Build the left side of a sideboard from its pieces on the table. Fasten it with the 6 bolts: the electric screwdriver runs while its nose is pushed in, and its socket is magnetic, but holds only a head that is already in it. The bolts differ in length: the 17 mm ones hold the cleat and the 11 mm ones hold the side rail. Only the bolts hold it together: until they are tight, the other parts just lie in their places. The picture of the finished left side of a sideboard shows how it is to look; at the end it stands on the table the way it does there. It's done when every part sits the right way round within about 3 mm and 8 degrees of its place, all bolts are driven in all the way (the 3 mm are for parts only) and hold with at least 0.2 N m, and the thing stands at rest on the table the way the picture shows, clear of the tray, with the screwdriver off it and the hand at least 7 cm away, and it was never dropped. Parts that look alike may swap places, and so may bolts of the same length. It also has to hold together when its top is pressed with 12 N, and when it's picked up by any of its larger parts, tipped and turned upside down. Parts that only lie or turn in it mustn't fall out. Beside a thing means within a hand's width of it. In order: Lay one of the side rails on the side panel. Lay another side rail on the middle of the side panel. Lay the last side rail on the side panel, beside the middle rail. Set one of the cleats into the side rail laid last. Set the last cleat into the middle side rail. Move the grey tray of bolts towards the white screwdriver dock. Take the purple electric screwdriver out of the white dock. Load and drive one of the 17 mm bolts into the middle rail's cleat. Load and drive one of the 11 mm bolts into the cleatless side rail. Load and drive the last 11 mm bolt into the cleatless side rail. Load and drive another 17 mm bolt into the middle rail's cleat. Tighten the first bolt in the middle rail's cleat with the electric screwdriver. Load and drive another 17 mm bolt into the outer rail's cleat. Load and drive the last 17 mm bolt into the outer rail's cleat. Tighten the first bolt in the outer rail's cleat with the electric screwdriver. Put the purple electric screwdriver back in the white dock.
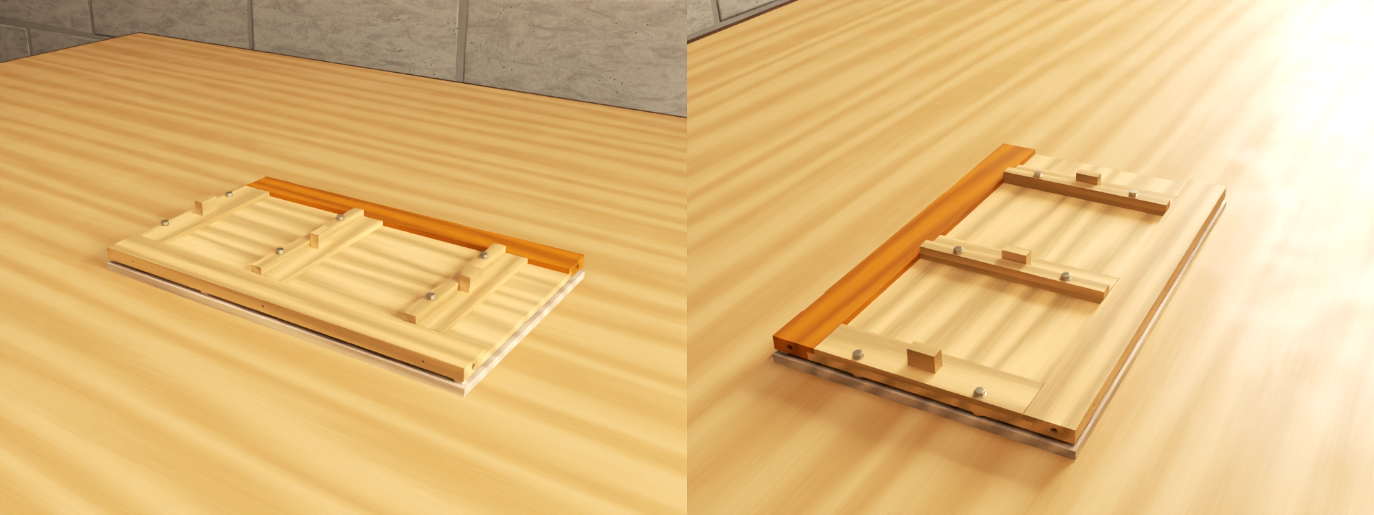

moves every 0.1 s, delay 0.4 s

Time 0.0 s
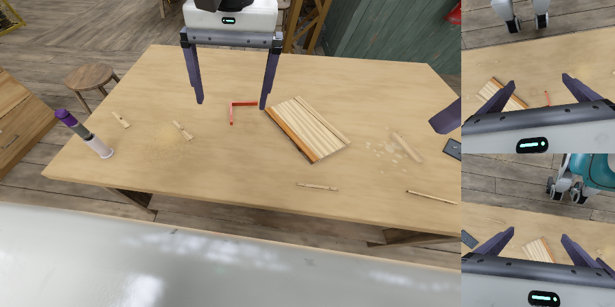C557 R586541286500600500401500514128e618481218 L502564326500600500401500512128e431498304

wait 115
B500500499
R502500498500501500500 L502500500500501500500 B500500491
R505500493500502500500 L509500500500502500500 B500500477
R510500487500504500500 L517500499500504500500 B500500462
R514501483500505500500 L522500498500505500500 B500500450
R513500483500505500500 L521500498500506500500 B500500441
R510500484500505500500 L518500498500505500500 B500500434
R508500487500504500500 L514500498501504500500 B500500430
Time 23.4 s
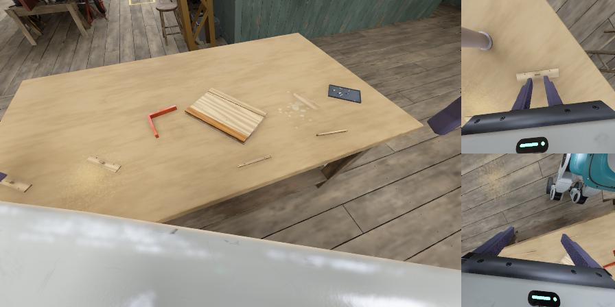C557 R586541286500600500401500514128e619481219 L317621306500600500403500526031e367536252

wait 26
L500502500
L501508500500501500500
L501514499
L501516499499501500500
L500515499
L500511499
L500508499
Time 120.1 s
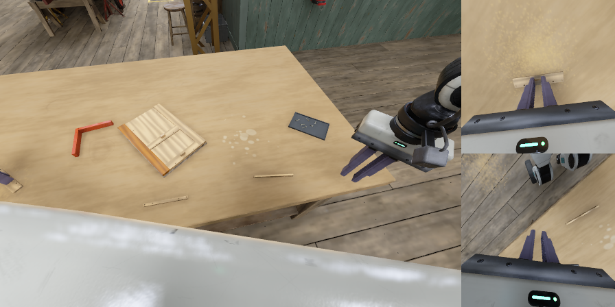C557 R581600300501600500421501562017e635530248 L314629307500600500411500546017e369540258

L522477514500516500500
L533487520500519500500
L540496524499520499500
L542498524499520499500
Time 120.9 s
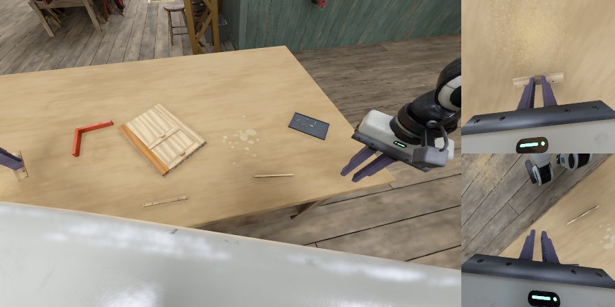C557 R581600300501600500421501562017e635530248 L333618319500600499434501575017e367536253

L542498524500520500500
L541498524500520499500
L541498524500520499500e508499521
L542497525500520500500
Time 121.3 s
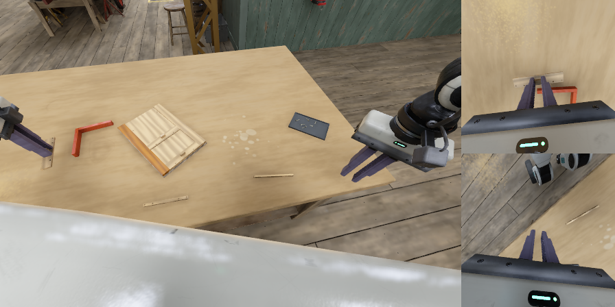C557 R581600300501600500421501562017e635530248 L352617330500600499461501592017e368537258

L543496525501520500500
L543496525501520500500
L542496526500520500500e515499528
L541498525500520499500
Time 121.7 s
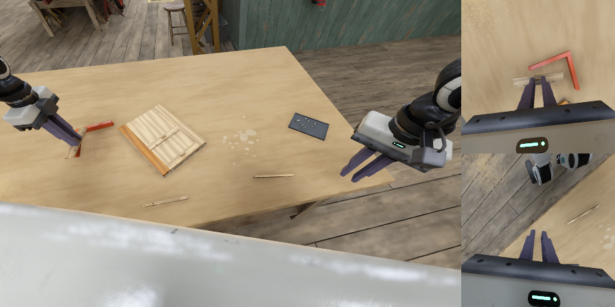C556 R581601300501600500421501562017e635531248 L371617342499600499491501600017e372538267

L541498525500519499500
L542498524500519500500
L543497525501520500500
L541497525501519500500
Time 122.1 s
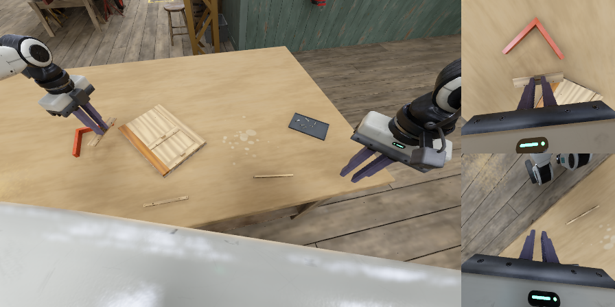C557 R581600300501600500421501562017e635530248 L390614354500600499523501597017e378537279

L535500522500517500500
L526507516500516500500
L516512510501512500500
L507512504501507500500e506502505
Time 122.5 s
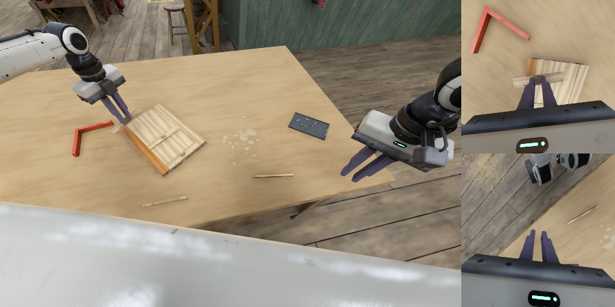C557 R581600300501600500421501562017e635530248 L409613365500600499551501586017e389538292

L502509501
hold
L501502500
L500500500
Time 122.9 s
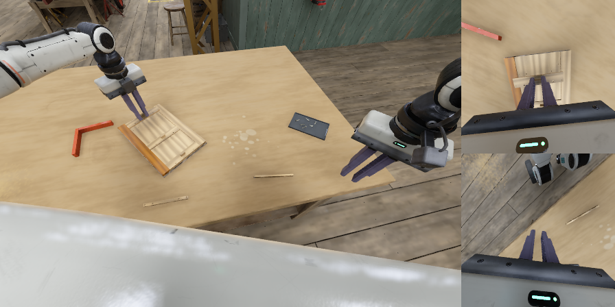C557 R581600300501600500421501562017e635530248 L417618370499600499566501575017e396540298

hold
hold
L500500500500501500500
hold
hold
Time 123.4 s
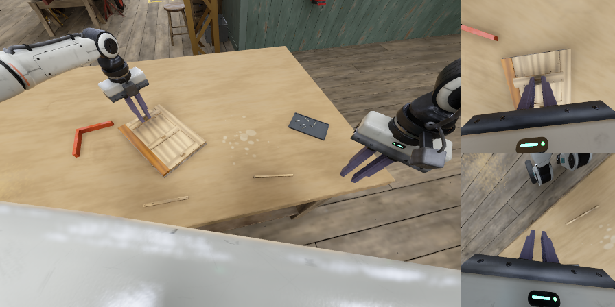C557 R581601300501600500421501562017e635530248 L417619370499600500566501575017e396541298

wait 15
L499500501
L497502504
L495505506501499499500
L494507507
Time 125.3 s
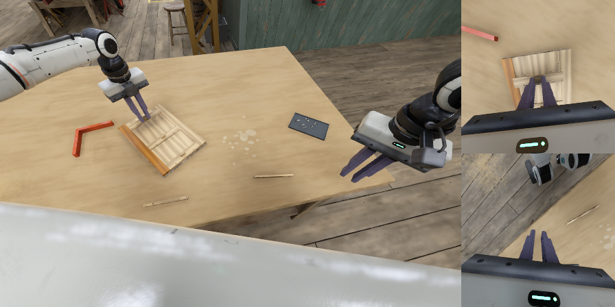C557 R581601300501600500421501562017e635530248 L417619370499600500567501575017e396541298

L495507507501500499500
L497507506
L498507504501500500500
L499505502502500499500
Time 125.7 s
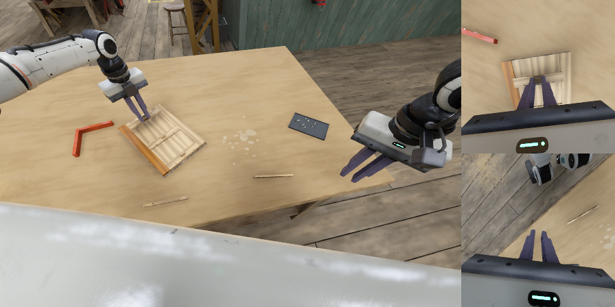C557 R581601300501600500421501562017e635530248 L415621372500600500566499575017e397542299

L500503501
L500502500501500499500
L500501500
L499501499
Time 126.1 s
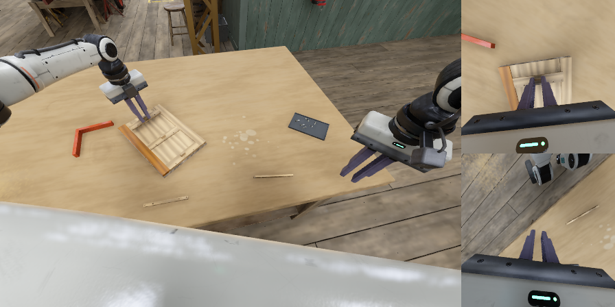C557 R581601300501600500421501562017e635530248 L415624374501600502566497575017e398543299

L498501498
L497500498
hold
L499501499499500501500
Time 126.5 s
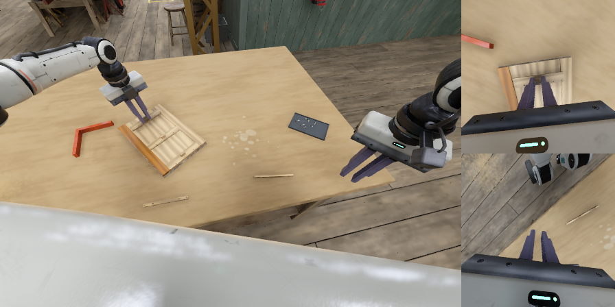C557 R581601300501600500421501562017e635530248 L414624374502600503566496575017e397544298

L500502499497500502500
L500502500497500502500
L500501500498500502500
L499501501
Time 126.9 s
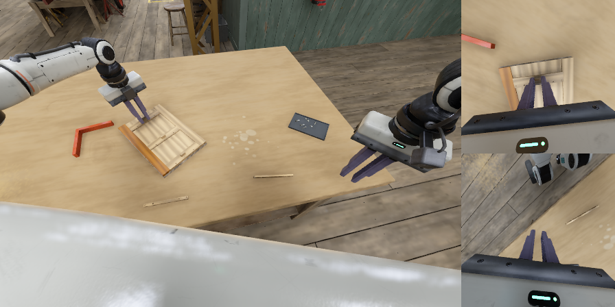C557 R581601300501600500421501562017e635530248 L414625373502600503566497575017e397544298

hold
hold
hold
L501500499
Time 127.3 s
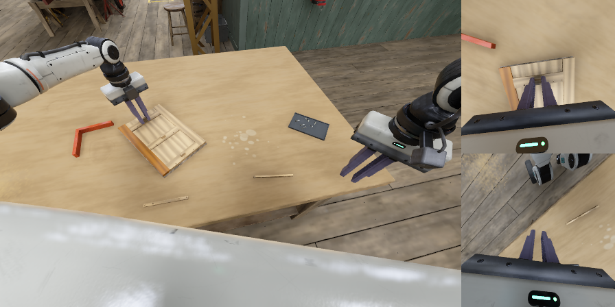C557 R581601300501600500421501562017e635530248 L414625374499600499566501575017e400544300

hold
L501501499
hold
L500501500
hold
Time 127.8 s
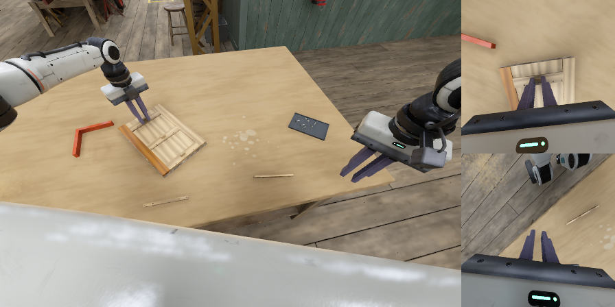C557 R581601300501600500421501562017e635530248 L414625373499600500566501575017e399544300

L500502500
hold
hold
hold
hold
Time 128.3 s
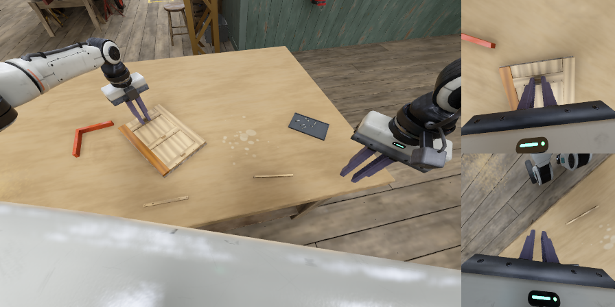C557 R581601300501600500421501562017e635530248 L414626373499600499566501575017e400544300

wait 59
L500501500
L500500500500500500515
L499500500500500500509
hold
hold
R498501500500500500505 L500499500
R491504499 L500495500
R482508497500501500500 L500491501
R473511495500502500500 L500487501
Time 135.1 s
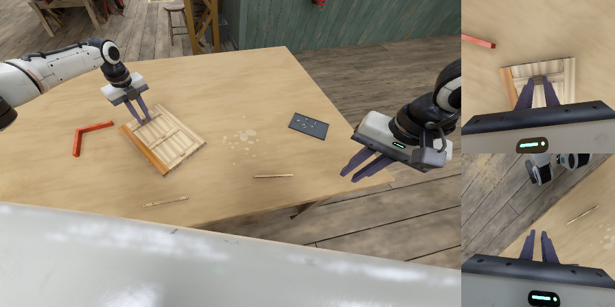C556 R581601300501600500421501562017e635530248 L414626373499600500566501575026e399544300

R466514494500502500497 L500484500
R461516492500503500500 L500480499
R458517490500503501500 L500478499
R457518489500503501500 L500480499
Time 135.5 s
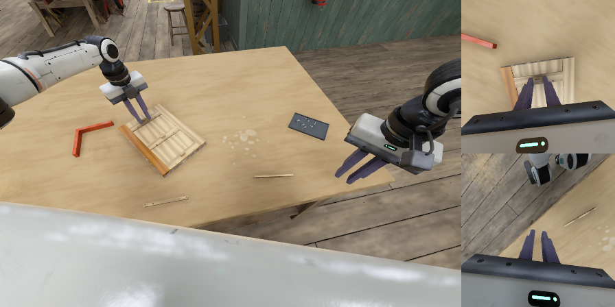C557 R575603299501600500422501563022e633531253 L414623374499600500566501575026e399543300

R461517489501503500500 L500482500e499489500
R469515492501502501500e480506524 L499485500
R478514495500502501500 L499487499
R488513498 L500490499
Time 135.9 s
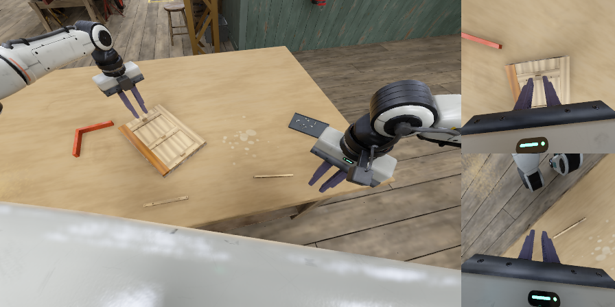C557 R557610295501600499425501566019e624535268 L414614373499600500566501575026e397539299

R496511499 L501493501e501493501
R500506500
hold
hold
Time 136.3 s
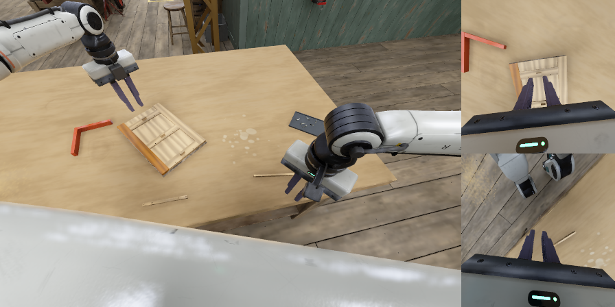C557 R545615292501600500427500569019e617536276 L414606373499600500566500575026e397535299

R500500500
hold
hold
hold
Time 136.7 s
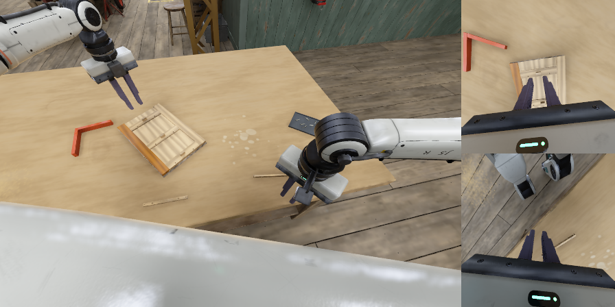C557 R545618292500600500427500569019e617537276 L414605373499600500566501575026e397535299

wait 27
R500499500
R500492501
R501483503500502500500
R502481512500514500500
R502484524500527500500
R504493535500533500500 L500500500
R506502541500534500500
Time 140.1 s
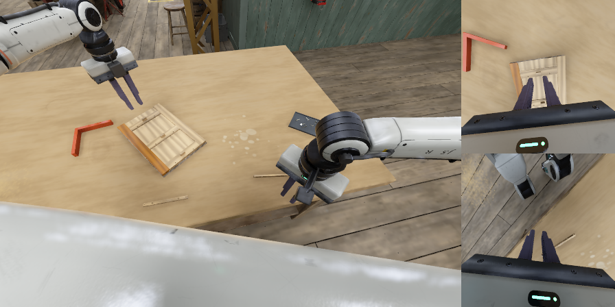C557 R545616292500600500427500569019e617536276 L414605373499600500566501575026e397535299

R505510535500531500500
R503514525501526500500
R502515513501518500500
R501515504501509500500
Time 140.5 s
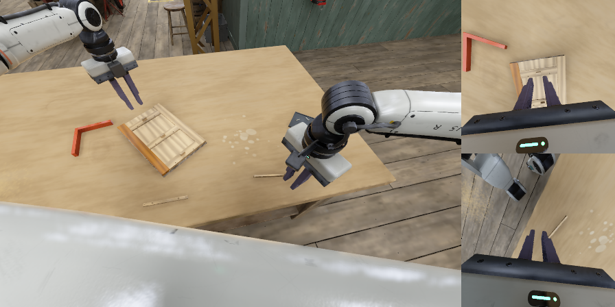C557 R546611304500600500461500592019e615535278 L414605373499600500566501575026e397535299

R500510501501503500500
hold
hold
hold
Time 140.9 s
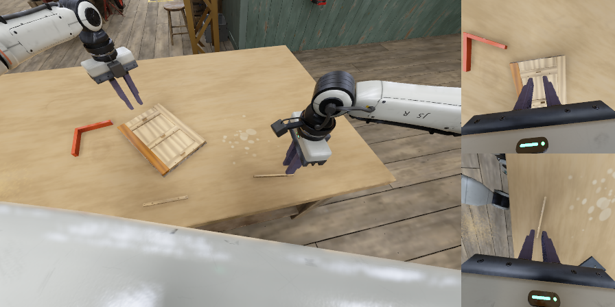C557 R548617313500600500495500600019e613538279 L414605373499600500566501575026e397535299

hold
hold
hold
hold
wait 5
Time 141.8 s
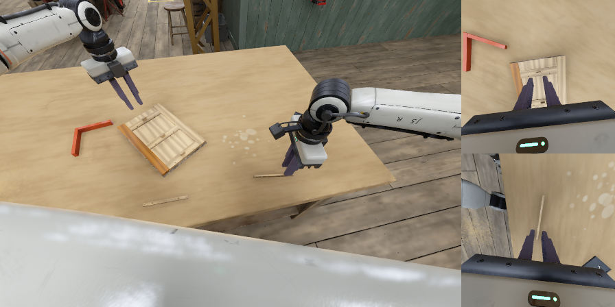C557 R548618313500600500496500600019e613539279 L414605373499600500566501575026e397535299

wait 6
R502505500
R504512501
R504516501
R503517500
R503515499
R502511500
R501507501
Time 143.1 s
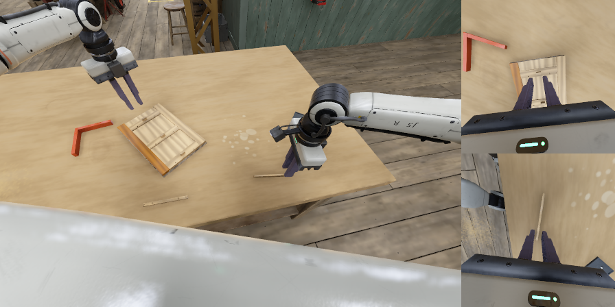C557 R549623313500600500496500600019e614541279 L414605373499600500566501575026e397535299

R500506500
R499505500
hold
hold
